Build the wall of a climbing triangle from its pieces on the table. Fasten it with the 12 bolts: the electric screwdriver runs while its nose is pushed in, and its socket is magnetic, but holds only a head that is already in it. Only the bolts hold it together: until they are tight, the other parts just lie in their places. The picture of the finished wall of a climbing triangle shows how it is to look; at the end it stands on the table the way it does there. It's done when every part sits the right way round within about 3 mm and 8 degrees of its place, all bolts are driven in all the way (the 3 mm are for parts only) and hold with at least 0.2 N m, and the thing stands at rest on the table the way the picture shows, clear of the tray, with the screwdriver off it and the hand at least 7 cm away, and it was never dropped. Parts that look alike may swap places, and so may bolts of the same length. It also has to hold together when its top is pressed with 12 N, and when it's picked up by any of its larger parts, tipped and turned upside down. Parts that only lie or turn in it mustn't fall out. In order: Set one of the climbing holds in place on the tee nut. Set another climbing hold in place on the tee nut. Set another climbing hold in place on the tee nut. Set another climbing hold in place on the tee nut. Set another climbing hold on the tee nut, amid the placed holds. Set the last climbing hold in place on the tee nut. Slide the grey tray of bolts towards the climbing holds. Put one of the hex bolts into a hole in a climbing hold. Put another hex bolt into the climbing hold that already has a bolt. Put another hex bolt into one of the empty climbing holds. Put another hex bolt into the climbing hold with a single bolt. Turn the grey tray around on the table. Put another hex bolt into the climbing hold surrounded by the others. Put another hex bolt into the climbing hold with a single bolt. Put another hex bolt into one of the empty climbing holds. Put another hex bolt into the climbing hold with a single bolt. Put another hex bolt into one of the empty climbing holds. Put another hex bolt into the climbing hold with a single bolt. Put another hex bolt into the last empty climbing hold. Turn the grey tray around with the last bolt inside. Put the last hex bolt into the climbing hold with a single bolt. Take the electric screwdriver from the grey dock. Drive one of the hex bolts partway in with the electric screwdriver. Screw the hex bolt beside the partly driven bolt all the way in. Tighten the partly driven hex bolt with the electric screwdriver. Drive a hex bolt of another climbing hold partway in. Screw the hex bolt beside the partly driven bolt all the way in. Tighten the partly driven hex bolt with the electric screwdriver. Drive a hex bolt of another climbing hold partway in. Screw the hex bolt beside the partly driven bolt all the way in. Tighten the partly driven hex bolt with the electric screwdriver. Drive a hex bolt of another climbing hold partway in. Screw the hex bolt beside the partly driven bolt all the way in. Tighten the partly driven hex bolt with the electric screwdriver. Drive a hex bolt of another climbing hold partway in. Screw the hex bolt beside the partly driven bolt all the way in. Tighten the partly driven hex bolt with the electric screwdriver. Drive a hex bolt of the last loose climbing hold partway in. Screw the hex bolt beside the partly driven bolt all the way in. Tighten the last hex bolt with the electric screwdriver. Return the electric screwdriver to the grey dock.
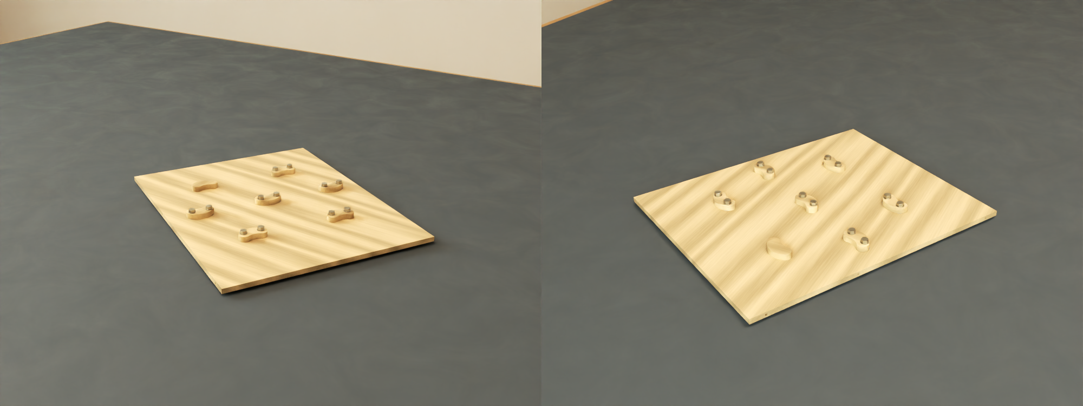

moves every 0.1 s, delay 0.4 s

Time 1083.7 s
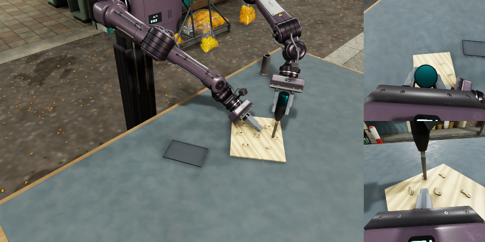C540 R577692464569547445438500422000e479603471 L585660451480582446406500535035e571583558

hold
hold
hold
hold
hold
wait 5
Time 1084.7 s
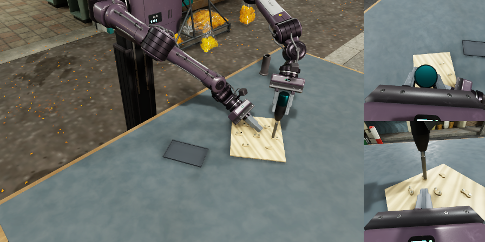C540 R577692464569547445438500422000e479603471 L585660451480582446406500535035e571583558

L499497500
L499493500
L500489500
L500487500
L499493504
L499497509
L500497517
L500496524e511493522
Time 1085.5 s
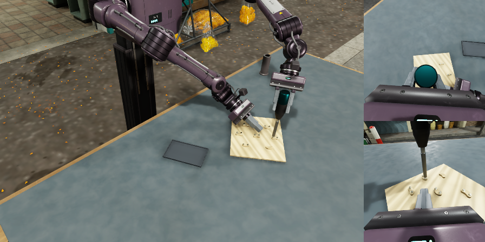C540 R577692464569547445438500422000e478603471 L585658451480582446406500535035e571582558

L499497526
L500499524
L499501518
L499500510
L499499504
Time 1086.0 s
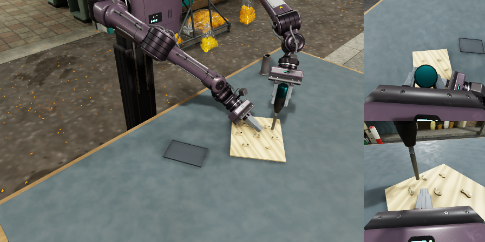C540 R577692464569547445438500422000e479603471 L585656459480582446406500535035e575580566

hold
hold
hold
hold
hold
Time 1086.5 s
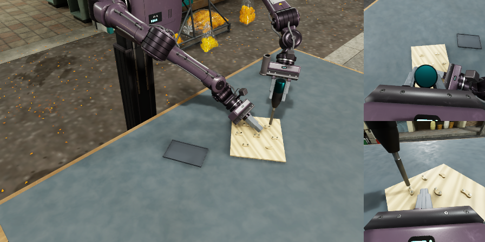C540 R577692464569547445438500422000e479603472 L585656466480582446406500535035e578578574

hold
hold
hold
hold
hold
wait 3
